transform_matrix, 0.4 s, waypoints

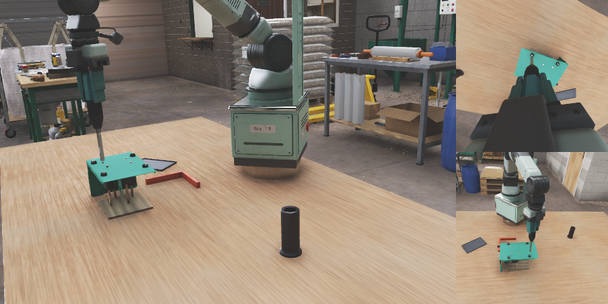R 337 445 323, -1 0 -100, 97 -25 -1, 34. Camera -294 1335 479, 30 -91 -29, -95 -30 -5
matrix: 0.253 0.967 -0.009 0.337 0.967 -0.253 -0.003 0.445 -0.006 -0.008 -1.000 0.323; gripper: 0.034

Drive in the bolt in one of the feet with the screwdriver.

matrix: 0.253 0.967 -0.016 0.338 0.968 -0.253 0.002 0.444 -0.002 -0.016 -1.000 0.316; gripper: 0.024
